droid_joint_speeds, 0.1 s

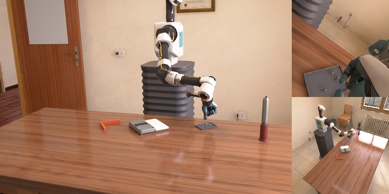R joints 12 45 72 80 -97 -101, 354 -453 55, 0 0 -100, 0 100 0, 4, tips 17 33 106, 18 61 108, 6 44 74, -9 40 66, -21 39 60. Torso joints 405. Base. Camera 704 -2191 653, -38 89 -25, 92 38 -4

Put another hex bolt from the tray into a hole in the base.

[0.01, 0.00, -0.02, 0.01, -0.01, -0.03, 0.96, 0.000, 0.000, 0.000, 0.000, 0.000, 0.000, 0.000, 0.000, 0.000, 0.000, 0.000, 0.000, 0.000, 0.000, 0.000, 0.000, 0.000, 0.000, 0.00]
